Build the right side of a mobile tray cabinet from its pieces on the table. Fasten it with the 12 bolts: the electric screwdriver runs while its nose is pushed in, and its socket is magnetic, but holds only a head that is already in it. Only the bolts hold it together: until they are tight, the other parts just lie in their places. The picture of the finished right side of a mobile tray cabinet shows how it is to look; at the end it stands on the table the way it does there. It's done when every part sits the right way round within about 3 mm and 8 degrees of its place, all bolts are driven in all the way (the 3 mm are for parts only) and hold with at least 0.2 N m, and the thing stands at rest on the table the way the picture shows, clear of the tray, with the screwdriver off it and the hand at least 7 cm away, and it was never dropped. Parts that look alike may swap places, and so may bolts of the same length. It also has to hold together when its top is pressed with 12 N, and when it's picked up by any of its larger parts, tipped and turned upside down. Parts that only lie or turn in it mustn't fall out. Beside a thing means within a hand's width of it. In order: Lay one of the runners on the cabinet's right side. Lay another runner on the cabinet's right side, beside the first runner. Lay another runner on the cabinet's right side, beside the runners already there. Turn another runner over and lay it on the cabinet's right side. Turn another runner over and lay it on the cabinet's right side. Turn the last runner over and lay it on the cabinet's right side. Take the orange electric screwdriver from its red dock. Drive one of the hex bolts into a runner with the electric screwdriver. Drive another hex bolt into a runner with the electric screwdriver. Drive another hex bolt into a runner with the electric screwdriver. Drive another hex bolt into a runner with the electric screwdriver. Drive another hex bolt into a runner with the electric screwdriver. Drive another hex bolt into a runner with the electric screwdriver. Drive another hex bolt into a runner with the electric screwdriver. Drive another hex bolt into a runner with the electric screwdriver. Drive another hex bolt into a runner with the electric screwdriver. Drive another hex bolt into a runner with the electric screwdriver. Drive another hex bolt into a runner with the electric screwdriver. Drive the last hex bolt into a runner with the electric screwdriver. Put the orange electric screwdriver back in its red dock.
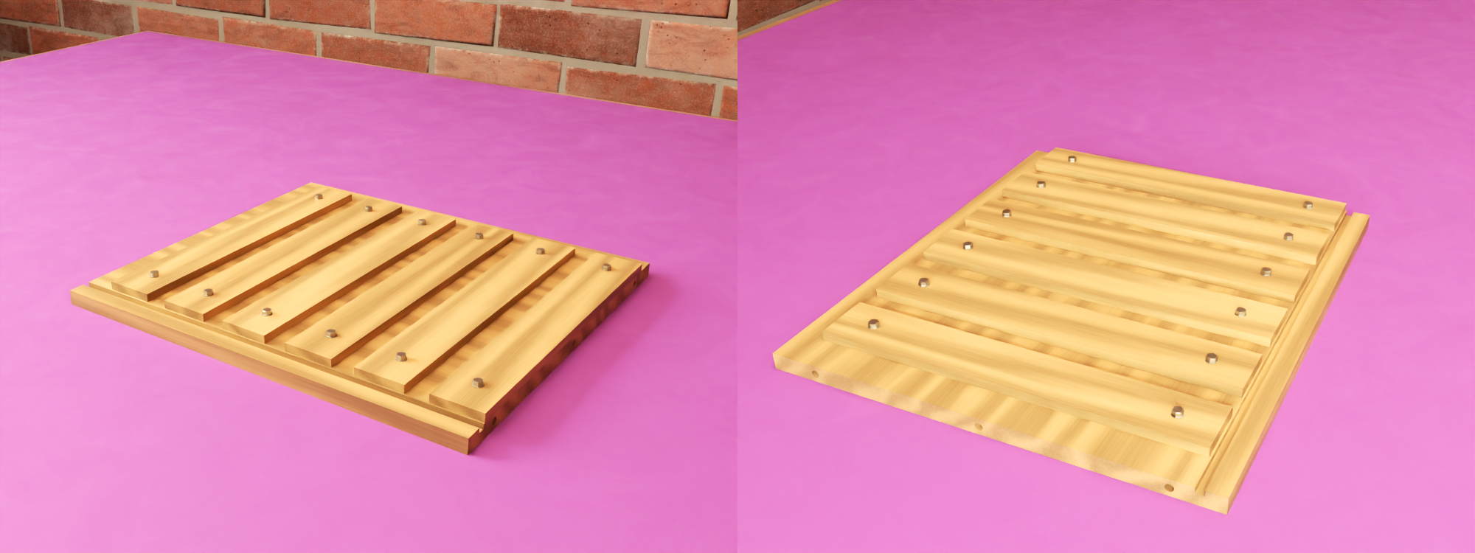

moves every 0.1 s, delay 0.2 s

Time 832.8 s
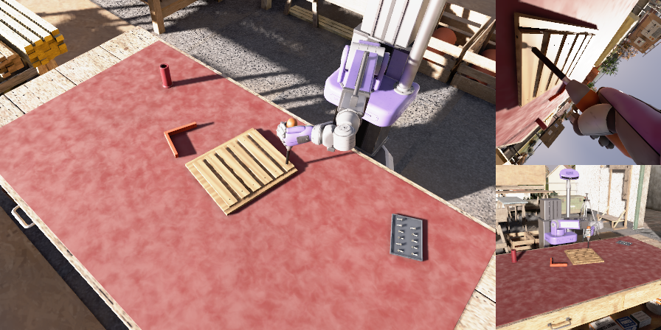C552 R526735480450511586417521449000t536565602i519532574m505529574r492526570l480527570e581723475

R500501501
hold
hold
hold
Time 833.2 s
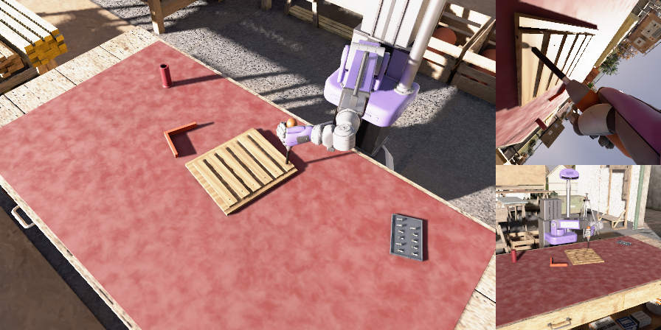C552 R526735480450511586417521449000t536565602i519532574m506529574r492526570l480527570e581723475

hold
Rt497506496
Rm500501498l502500480
Ri502500484r500503484
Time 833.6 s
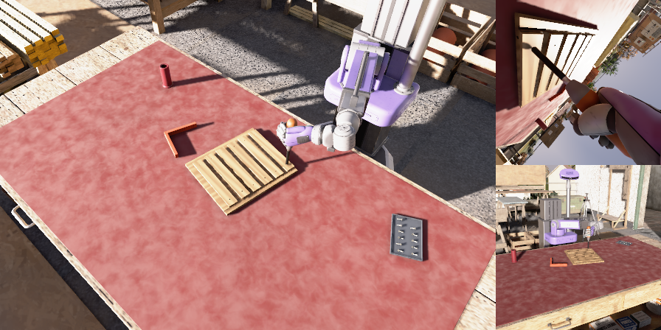C552 R526735480450511586417521449000t536565602i519532574m506529574r492526570l480527570e581724475

R499501501
R499502501
Rl503500480
Rm500500498
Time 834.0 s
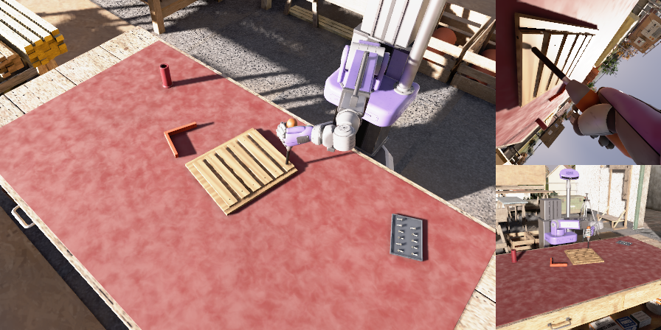C552 R526735480450511586417521449000t536566602i519532574m506529574r492526570l480527570e581724475

hold
Rt498505497
R500502500
Rm500499499
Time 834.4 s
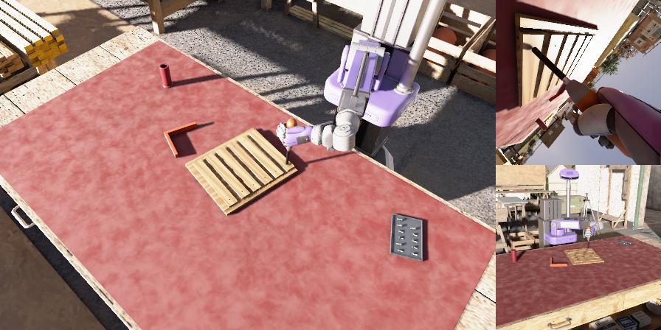C552 R526736480450511586417521449000t536566602i519532574m506529574r492526570l480527570e581724475

R499501501
Ri501500483
R500501501
Rm500500498
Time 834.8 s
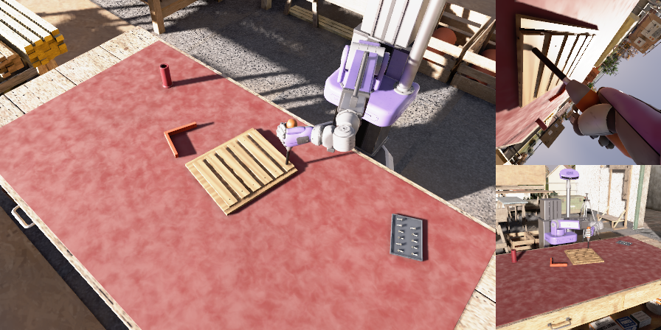C552 R526736480450511586417521449000t536565602i519532574m506529574r492526570l480527570e581724475

hold
hold
R499502501
hold
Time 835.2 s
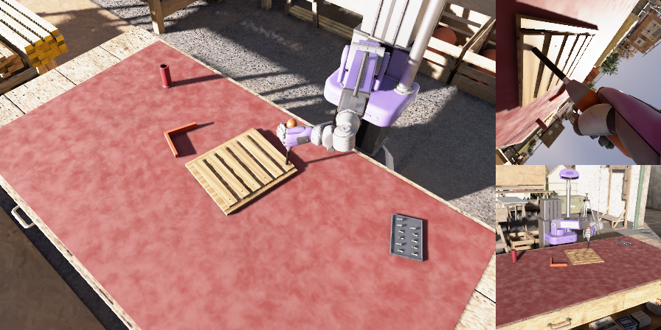C552 R526736480450511586417521449000t536565602i519532573m506529574r492526570l480527570e581724475

R499501501
Rt499505497
hold
R500501500
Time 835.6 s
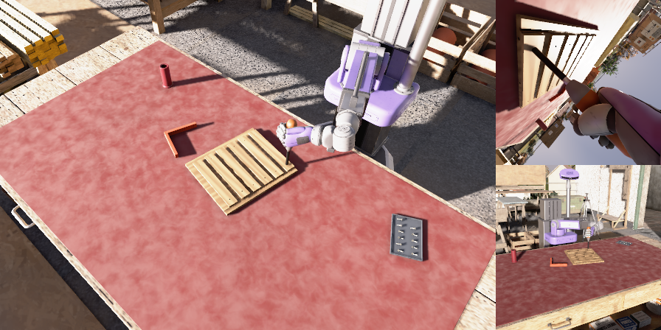C552 R526736480450511586417521449000t536565602i519532573m506529574r492526570l480527570e581724475

hold
hold
hold
Rr500503483
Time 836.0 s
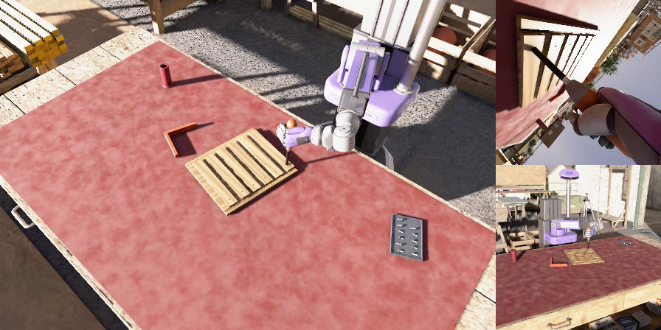C552 R526736480450511586417521449000t536565602i519532573m506529574r492526570l480527570e581724475

hold
hold
hold
Rt498505497
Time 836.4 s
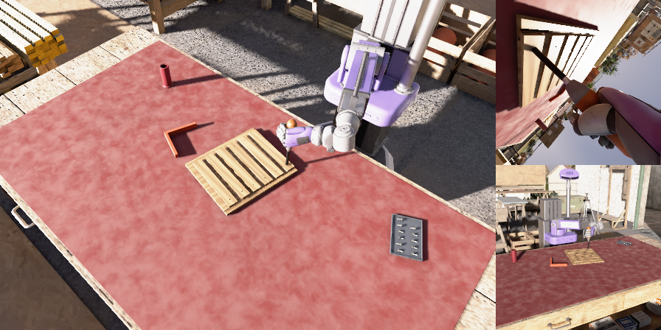C552 R526736480450511586417521449000t536565602i519532574m506529574r492526570l480527570e581724475

hold
hold
hold
hold
hold
hold
hold
hold
hold
hold
Rr499503483
Rt497505497
hold
hold
Ri501499483
Rr500503483
hold
hold
hold
hold
hold
hold
Rt498506497
Rr500503482
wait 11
Rt499506496
hold
hold
hold
hold
R499501501
R498500500500500499500
R495500500500500496500
R488502501499500491500
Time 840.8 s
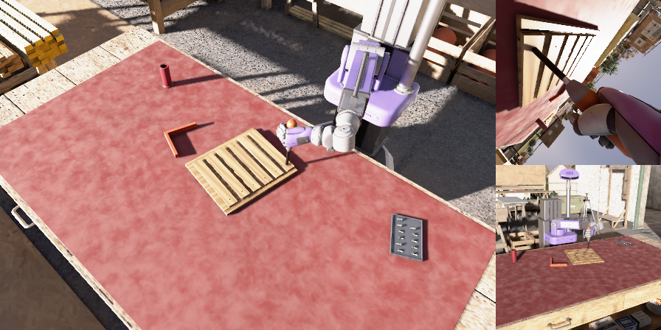C552 R526736480450511586417521449000t537565602i519531573m506529574r492526570l480527570e581724475

R481505502499500485500t498506497
R477508502498500482500
R477509503498500481500m500501499
R478509503498500482500
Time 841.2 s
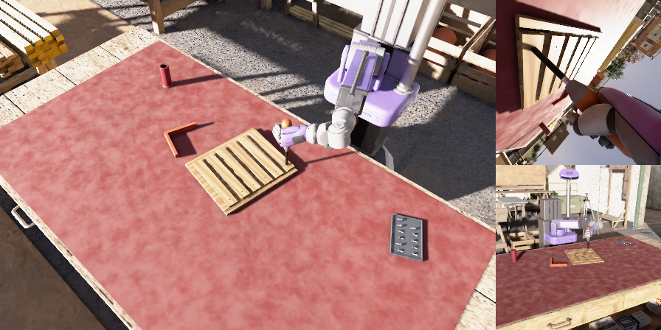C552 R521738480452519586421533448000t537565602i519531574m506529574r492526570l480527570e573719475

R480509503498500483500
R484506502499500486500l504500480
R488503502499501490500m500500498
R493498501500500494500
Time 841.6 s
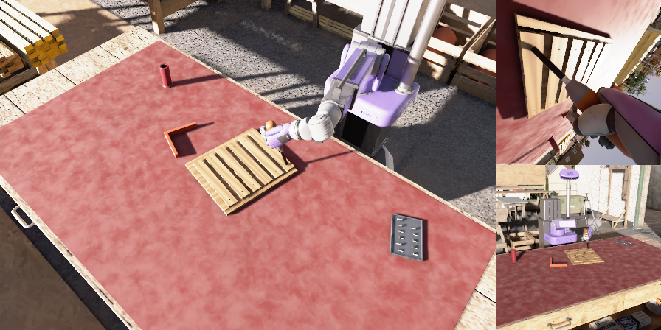C552 R513742481458532585431550447000t537565602i519531573m506529574r492526570l480527570e560713475

R496493501499500497500t497506496l503500480
R500490498499499498500
R504489494499497499500
R511489486499492498500m500499499
